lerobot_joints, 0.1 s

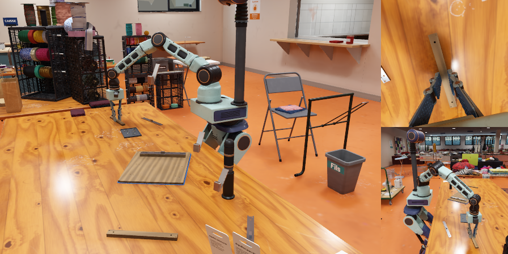R joints 60 57 27 76 -29 53 -125, 464 -421 25, 0 -1 -100, 99 14 0, 20. Torso joints 305. Base. Camera 873 1614 620, -39 -87 -31, -91 42 -2
{"j1.pos": 60.0, "j2.pos": 57.4, "j3.pos": 27.0, "j4.pos": 75.5, "j5.pos": -28.5, "j6.pos": 53.4, "j7.pos": -125.1, "grip.pos": 14, "t1.pos": 304.6, "forward.pos": 0.0, "left.pos": 0.0, "turn_left.pos": 0.0}

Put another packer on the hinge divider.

{"j1.pos": 60.1, "j2.pos": 56.4, "j3.pos": 27.3, "j4.pos": 75.6, "j5.pos": -28.1, "j6.pos": 54.3, "j7.pos": -125.2, "grip.pos": 0, "t1.pos": 304.6, "forward.pos": 0.0, "left.pos": -0.2, "turn_left.pos": 0.0}
